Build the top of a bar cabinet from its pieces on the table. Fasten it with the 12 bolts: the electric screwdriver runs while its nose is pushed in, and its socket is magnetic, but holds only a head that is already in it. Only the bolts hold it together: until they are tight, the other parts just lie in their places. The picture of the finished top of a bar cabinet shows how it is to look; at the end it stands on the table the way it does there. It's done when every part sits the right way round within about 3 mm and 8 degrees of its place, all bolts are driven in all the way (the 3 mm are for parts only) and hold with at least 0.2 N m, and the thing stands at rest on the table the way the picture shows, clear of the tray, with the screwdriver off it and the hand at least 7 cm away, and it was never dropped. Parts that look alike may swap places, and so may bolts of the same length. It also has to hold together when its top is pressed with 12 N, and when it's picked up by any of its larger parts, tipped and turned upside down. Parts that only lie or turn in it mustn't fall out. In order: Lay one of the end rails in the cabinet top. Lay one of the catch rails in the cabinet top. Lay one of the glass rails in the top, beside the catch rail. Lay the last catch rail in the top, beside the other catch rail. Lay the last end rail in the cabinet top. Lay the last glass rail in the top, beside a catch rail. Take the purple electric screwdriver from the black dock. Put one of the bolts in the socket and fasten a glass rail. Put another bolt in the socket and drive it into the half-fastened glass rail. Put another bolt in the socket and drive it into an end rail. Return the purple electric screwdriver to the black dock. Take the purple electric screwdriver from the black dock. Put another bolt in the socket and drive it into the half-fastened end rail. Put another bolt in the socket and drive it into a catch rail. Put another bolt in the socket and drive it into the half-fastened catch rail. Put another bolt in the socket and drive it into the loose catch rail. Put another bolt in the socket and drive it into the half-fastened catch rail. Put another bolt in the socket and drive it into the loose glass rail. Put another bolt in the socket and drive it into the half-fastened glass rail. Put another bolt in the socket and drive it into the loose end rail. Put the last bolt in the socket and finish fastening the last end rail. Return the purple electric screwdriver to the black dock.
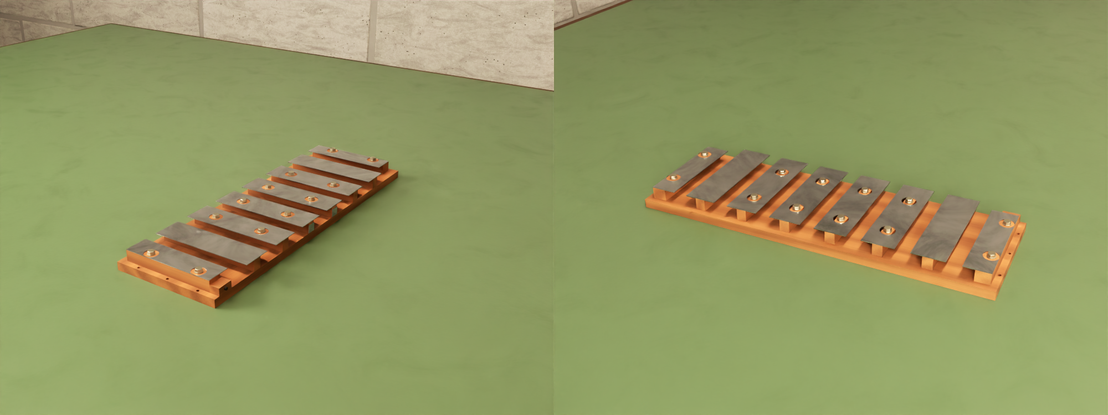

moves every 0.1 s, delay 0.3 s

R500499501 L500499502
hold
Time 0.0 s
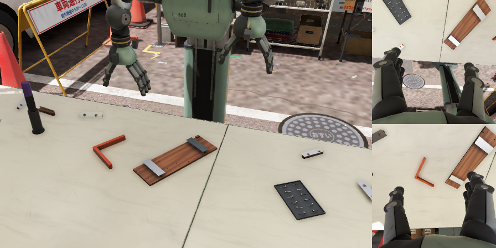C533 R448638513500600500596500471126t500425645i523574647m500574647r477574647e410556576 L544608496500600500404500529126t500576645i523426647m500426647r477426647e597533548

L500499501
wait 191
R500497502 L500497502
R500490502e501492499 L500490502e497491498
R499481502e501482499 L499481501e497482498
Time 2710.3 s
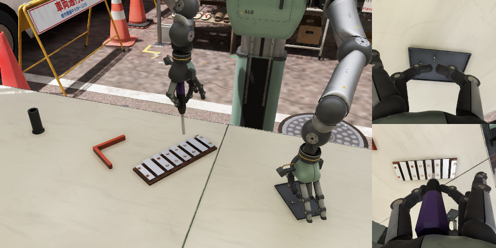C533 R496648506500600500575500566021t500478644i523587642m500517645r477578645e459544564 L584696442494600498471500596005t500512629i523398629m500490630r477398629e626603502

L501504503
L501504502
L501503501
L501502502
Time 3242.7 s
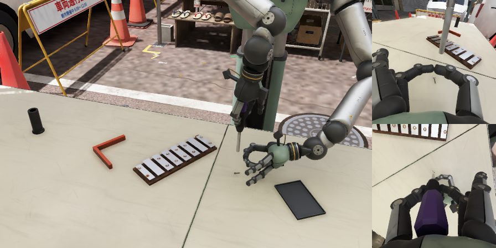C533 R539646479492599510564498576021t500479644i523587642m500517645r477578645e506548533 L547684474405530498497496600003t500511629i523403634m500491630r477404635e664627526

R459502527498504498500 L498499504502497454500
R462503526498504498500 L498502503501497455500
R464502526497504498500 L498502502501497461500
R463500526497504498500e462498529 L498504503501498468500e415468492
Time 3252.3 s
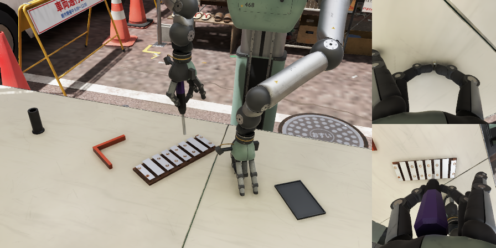C533 R496648506500600500575499566020t500479644i523587642m500517645r477578645e457545562 L544703476494600499477500597000t500510628i523397629m500492630r477397629e609606509

Lt500500499m500502498r500501501
L501498501t500499498i500503503m500505497r500504504
L501495501i500505504r500506505
L501490500t500498499i500506505r500506505
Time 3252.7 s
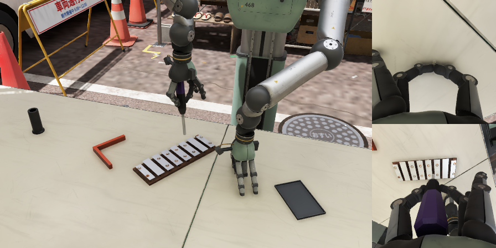C533 R496648506500600500575499566020t500479644i523587642m500517645r477578645e457545562 L544703476494600499477500597000t500509629i523397629m500494630r477398629e609606509

L502486501t500497499i500506505m500505498r500506505
L502484502t500496498i500506505m500506497r500506505
L502485502i500506505r500507505
L502491501m500507496
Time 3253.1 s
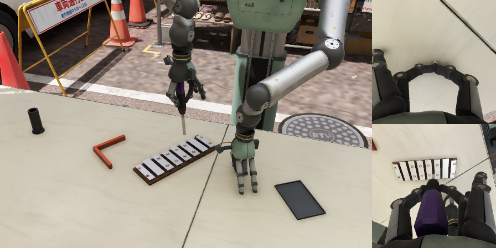C533 R496648506500600500575499566020t500479644i523587642m500517645r477578645e457545562 L544699476494600499477500597000t500509628i523403634m500495630r477403634e611605508

L502497501i500503502
Li500502502r500505503
Li500503502r500505503
Li500502501r500505503
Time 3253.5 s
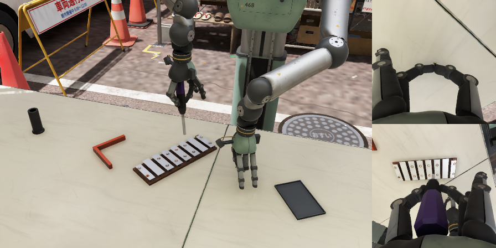C533 R496648506500600500575499566020t500479644i523587642m500517645r477578645e457545562 L544695476494600499477500597000t500509628i523410639m500495630r477411639e612603507

Lt500495497r500504502
hold
Lr500503501
Lr500503501
Lr500503501
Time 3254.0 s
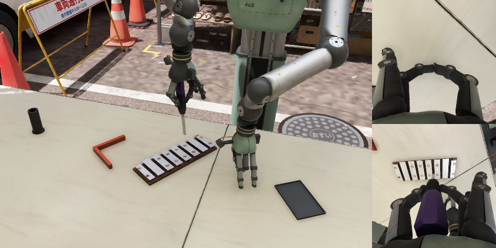C533 R496648506500600500575499566020t500479644i523587642m500517645r477578645e457545562 L544695476494600499477500597000t500509628i523415642m500495630r477416642e612603507

Lr500503501
hold
hold
hold
hold
hold
hold
hold
hold
hold
hold
hold
hold
hold
hold
Lt500496498
Lm500506497
hold
hold
hold
hold
hold
Lt500497498m500505497
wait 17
R503498500500501500500 L501496501500500501500
R506497498 L501492501500500504500e509496496
R512496494500503501500 L502488500500501511500
R519495490501504501500 L504484499500503521500
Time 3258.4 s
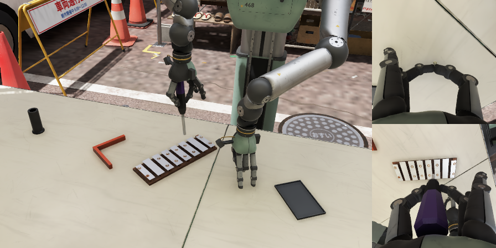C533 R496648506501600500576499565020t500479644i523587642m500517645r477578645e457545562 L544695476494600499477500597000t500509629i523416643m500495630r477422645e612603507

R525495488502505502500 L506484500499505532500e581526505
R527494486502506502500 L508485499498505542500
R527493486502507501500 L509489498497505547500
R526493486502507501500 L507491497495505550500
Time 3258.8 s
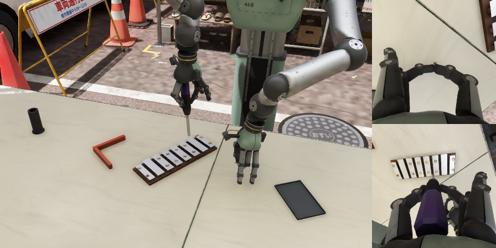C533 R503647502499600502579500561020t500479644i523587642m500517645r477578645e463545555 L544689476465594499482495598000t500509629i523416643m500495630r477422645e636608507

R524494485502506502500 L504493497494504551500
R525494484502507502500e535499478 L504497496494503548500t500496498m500506497
R527495483502507501500e539494479 L504500497494501541500
R527494483502507502500e541493481 L502501499495500530500
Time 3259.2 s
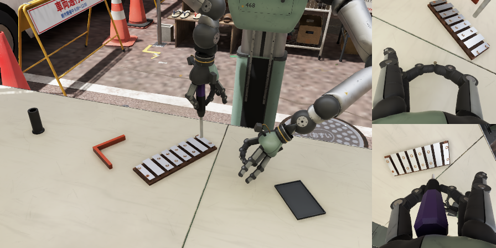C533 R515644495497600506585500553020t500479644i523587642m500517645r477578645e475545546 L545684475412547499495493600000t500509628i523416643m500495630r477422645e663624523

R526493483502507502500 L501501502497500519500
R527495484502507502500 L501500502499500510500t500497498
R529496483501506501500m500468483e545502486
R528498482501504501500
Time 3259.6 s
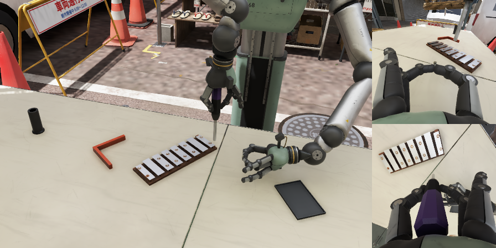C533 R525642488495599509590500544020t500479644i523587642m500517645r477578645e487543540 L546683474400505498498499600000t500508629i523416643m500495631r477422645e659632529

R526498482501503501500e545507489
R524501484 Lm500506496
R521504487
R515506492499500500500
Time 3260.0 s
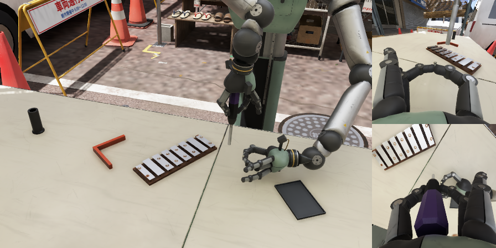C533 R539642479494599513593501536020t500479644i523587642m500517645r477578645e511545534 L547683474400499498498499600000t500508629i523416643m500495631r477422645e656634530

R510505496
R506504500
R502502502
hold
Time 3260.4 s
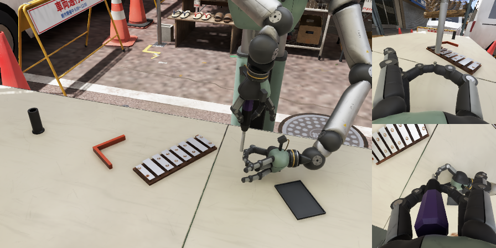C533 R547645474494599513593501536020t500479644i523587642m500517645r477578645e521550532 L546683474400499498498499600000t500508629i523416643m500495631r477422645e655634530

hold
hold
hold
hold
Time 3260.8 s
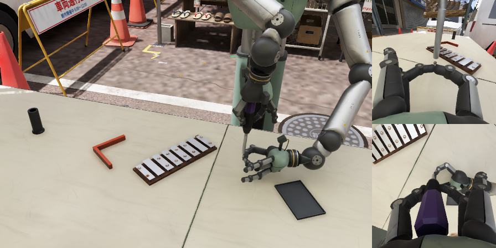C533 R548645474494599512593501536020t500479644i523587642m500517645r477578645e522550532 L546683474400499498498499600000t500508629i523416643m500495631r477422645e655634530

hold
hold
hold
hold
hold
hold
hold
hold
hold
hold
hold
hold
hold
hold
Lt500497499
hold
hold
hold
Lm500506495
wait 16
Lm500507495
hold
hold
hold
hold
hold
hold
hold
hold
hold
R500499502
R500500502500501500500 Lt500498499
R500500502500503501500
R500500502500503501500
R500500502500502501500
R500499502500502500500
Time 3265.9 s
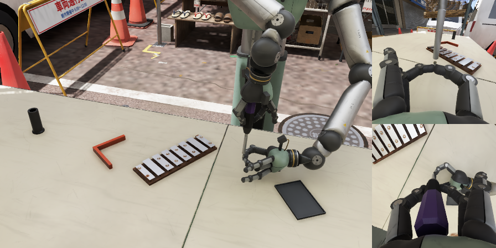C533 R548646474494599513594502535020t500479644i523587642m500517645r477578645e523551531 L546683474400499498498499600000t500508629i523416643m500495631r477422645e655634530

hold
hold
hold
hold
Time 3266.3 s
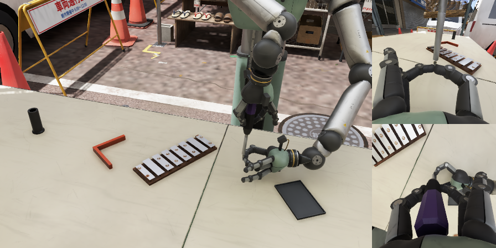C533 R548646474493599513595502531020t500479644i523587642m500517645r477578645e523552531 L546683474400499498498499600000t500508629i523416643m500495631r477422645e655634530

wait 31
Lm500507494
hold
hold
hold
hold
hold
hold
hold
hold
hold
hold
hold
hold
hold
R499499502
R499500502
R500501502
R500502502
R499502502
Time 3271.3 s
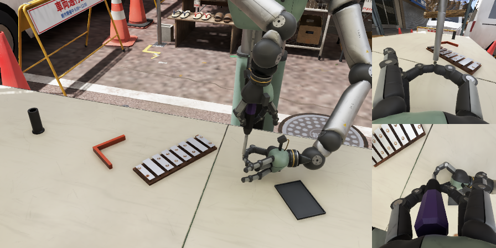C533 R548647474493599513595502531020t500479644i523587642m500517645r477578645e523552531 L546683474400499498498499600000t500508629i523416643m500495631r477422645e655634530

R499501502
hold
hold
hold
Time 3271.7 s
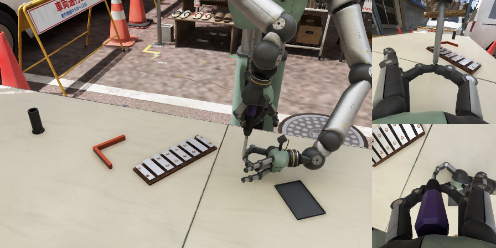C533 R548648474493599513595502531020t500479644i523587642m500517645r477578645e523553531 L546683474400499498498499600000t500508629i523416643m500495630r477422645e655634530

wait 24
R499498503
R499497503
hold
R499497502
hold
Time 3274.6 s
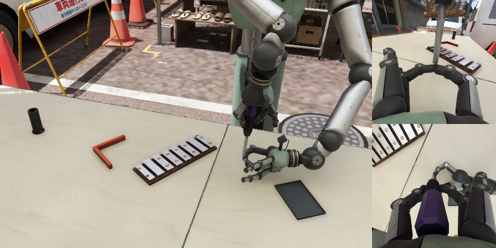C533 R548648474493599513595502531020t500479644i523587642m500517645r477578645e523553531 L546683474400499498498499600000t500508629i523416643m500495630r477422645e655634530

hold
hold
L499499502
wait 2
Lt500497498i500495497m500504498r500499500
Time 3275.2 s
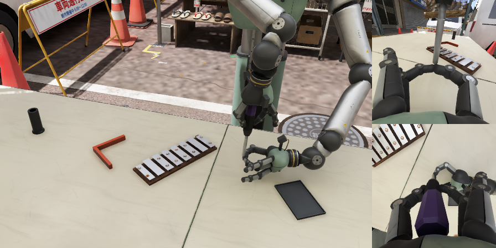C533 R548648474493599513595502531020t500479644i523587642m500517645r477578645e523552531 L546683474400499498498499600000t500509629i523416643m500495630r477422645e656634530

hold
Lr500501500
R499500502m500467482 Li500498499
R500501502
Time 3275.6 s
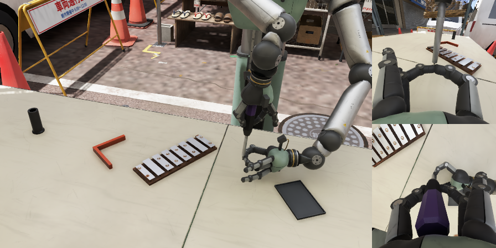C533 R548648474493599513595502531020t500479644i523587642m500517645r477578645e523552531 L546683474400500498498499600000t500508628i523414642m500496629r477421645e656634530

R500501502
hold
R499497502
R499495502
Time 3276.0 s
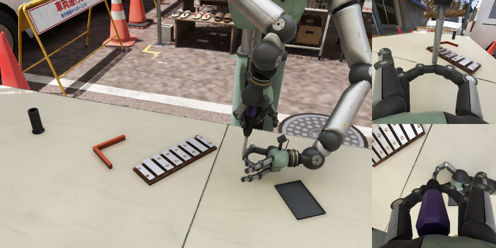C533 R549648474493599513595502531020t500479644i523587642m500517645r477578645e523553531 L546683474400500498498499600000t500508628i523411640m500496629r477423645e656634530

hold
hold
hold
hold
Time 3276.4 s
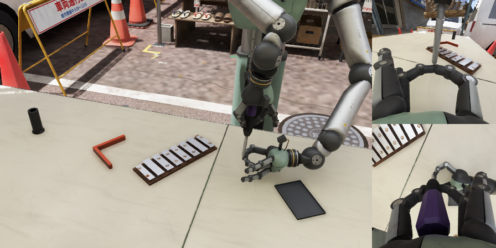C533 R549648474493599513595502531020t500479644i523587642m500517645r477578645e524553531 L546683474400499498498499600000t500508628i523411640m500496629r477423645e656634530

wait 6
R499497502
R498496503
R498494503
R499493502
R500494501
R500495501
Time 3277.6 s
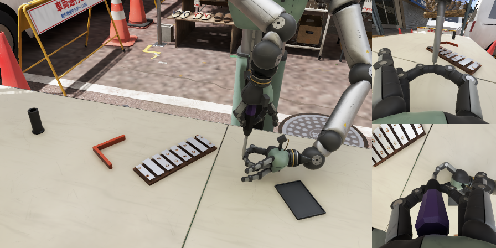C533 R548647474493599513595502531020t500479644i523587642m500517645r477578645e523552531 L546683474400499498498499600000t500508628i523411640m500496629r477423645e656634530

R500496502
hold
hold
hold
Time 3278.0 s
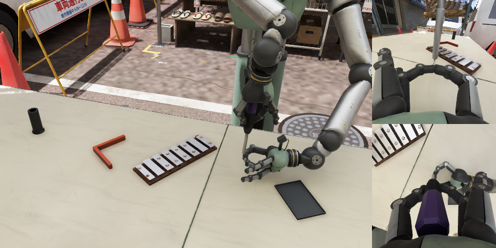C533 R549645474493599513595502531020t500479644i523587642m500517645r477578645e524551531 L546683474400499498498499600000t500508628i523411640m500496629r477423645e656634530

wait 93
Li500499499r500497499
Lt500501500i500494495m500499500r500488494
Lt500504500i500493495m500494501r500480489
Lt500505501i500490492m500493502r500483489
Li500491492m500494501r500487491
Li500496496
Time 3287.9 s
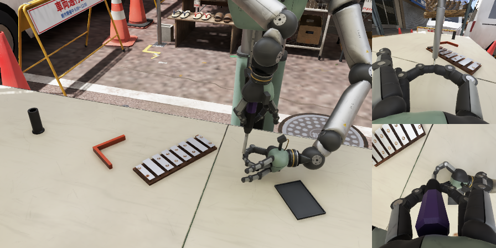C533 R549645474493599513595502531020t500479644i523587642m500517645r477578645e524551531 L546683474400499498498499600000t500508628i523409638m500496629r477415642e656634530

Li500493494m500499500
Lr500496496
R496497502 L502500501i500496496r500496496
R492496502 L505501501
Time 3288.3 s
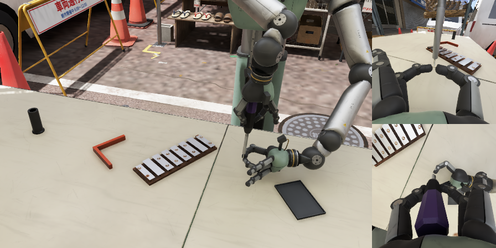C533 R549645474493599513595502531020t500479644i523587642m500517645r477578645e524551531 L546683474400499498498499600006t500512629i523403634m500489630r477401633e656634530

R485495502500499500500 L512500501497499498500r500498498
R478495502500496500500 L521497502492499496500i500499499
R469495501499491500500 L531494501487499493500
R461497500499486499500 L537492500480499490500
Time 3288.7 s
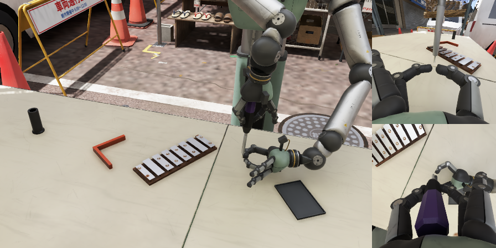C533 R547645474493599513595502531020t500479644i523587642m500517645r477578645e522551532 L547684474400500498498499600006t500513629i523398630m500489630r477401632e656634531

R453500500500481499500 L541490498474499487500r500497498
R450503501500476499500 L541488498470501485500r500495496
R449504500500474499500 L543486497468502483500r500496496
R450505498500474499500e476508503 L543486496468503482500r500497497
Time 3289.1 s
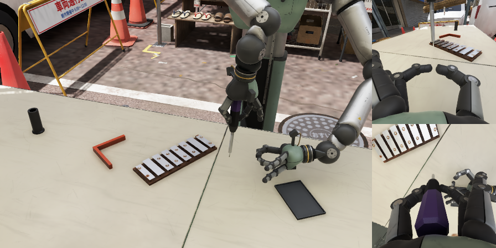C533 R534644473492599511590502543020t500479644i523587642m500517645r477578645e513547533 L560682474401510495497519598006t500513629i523398629m500489630r477402633e670629533

R451506498500474499500e475515502 L544487497469505481500
R450507499500473500500e477513504 L545487497469507481500r500496496
R450506499500473500500 L544487498470509480500e526462506
R451505498501473500500e483513503 L543487498471510479500
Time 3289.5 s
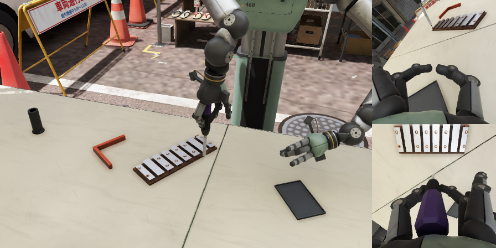C533 R510647471490599508564500577020t500479644i523587642m500517645r477578645e498548535 L582677472407534486513565575006t500513629i523397629m500489630r477400632e693609535

R450504498501474501500e483518502 L543487497471511479500
R451507500501475501500e484518503 L543490498473512478500
R456507499501476501500e488516502 L542489497475512479500
R464510500501480501500 L537489497479511481500
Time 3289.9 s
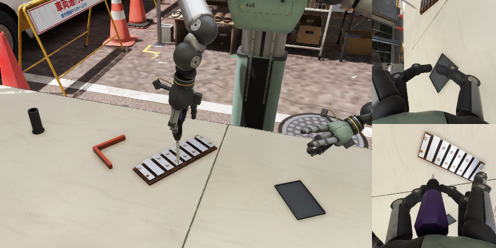C533 R488650469488599505527499596020t500479644i523587642m500517645r477578645e489553537 L602672470419554478545582536006t500513629i523397629m500489630r477400632e704593540

R475511500500486501500e497517499 L528491497484509485500
R486512501500492500500 L518494499489507489500
R493510501500496500500 L510495500494504494500
R498505501 L503497500498501498500
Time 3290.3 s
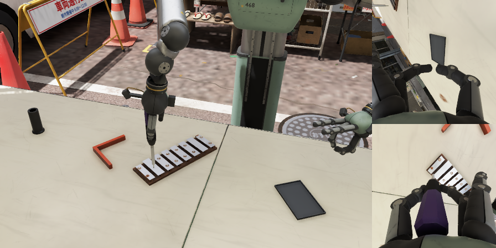C533 R470654468485599502495497600020t500479644i523587642m500517645r477578645e484559538 L620668469433568469572570499006t500513629i523397629m500489630r477400632e710584546

R500502502
hold
R500499502
R500499501
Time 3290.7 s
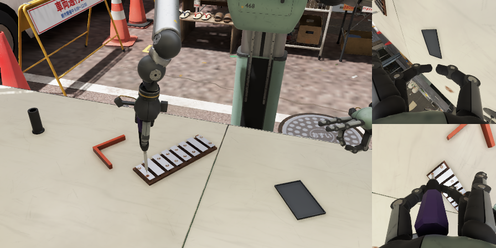C533 R467659468485599502490497599020t500479644i523587642m500517645r477578645e483562538 L624667468437570467577564490006t500513629i523397629m500489630r477400632e711582547

hold
R500499502
hold
hold
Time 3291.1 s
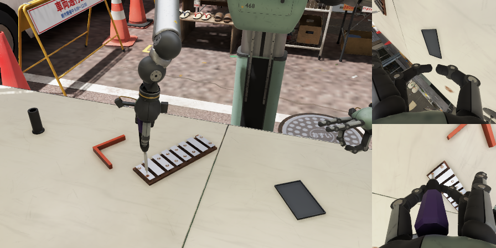C533 R467659468485599502490497599020t500479644i523587642m500517645r477578645e484562538 L624667468437570467577564490006t500513629i523397629m500489630r477400632e711582547

hold
hold
hold
hold
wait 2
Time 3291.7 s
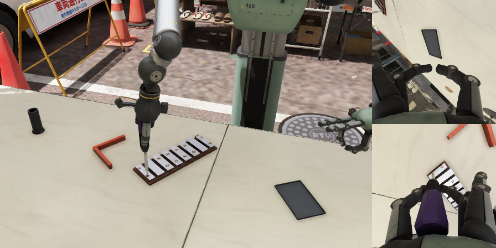C533 R467659468485599502490497599020t500479644i523587642m500517645r477578645e484562538 L624667468437570467576564490006t500513629i523397629m500489630r477400632e711582547

hold
hold
hold
hold
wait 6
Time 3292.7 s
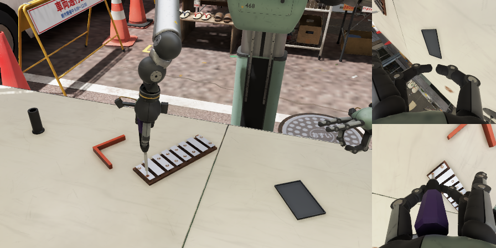C533 R467659468485599502490497599020t500479644i523587642m500517645r477578645e484562538 L624667468437570467576564490006t500513629i523397629m500489630r477400632e711582547

hold
hold
hold
hold
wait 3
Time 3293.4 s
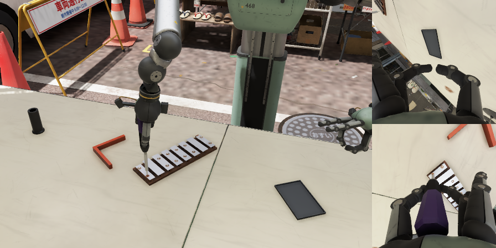C533 R467659468485599502490497599020t500479644i523587642m500517645r477578645e484562538 L624667468437570467576564490006t500513629i523397629m500489630r477400632e711582547

hold
hold
hold
hold
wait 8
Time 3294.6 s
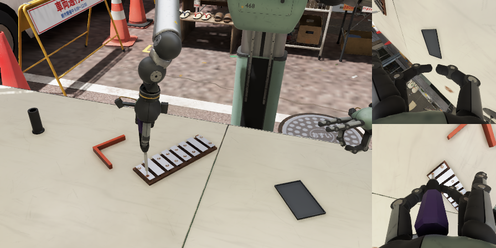C533 R467659468485599502490497599020t500479644i523587642m500517645r477578645e484562538 L624667468437570467576564490006t500513629i523397629m500489630r477400632e711582547

hold
hold
hold
hold
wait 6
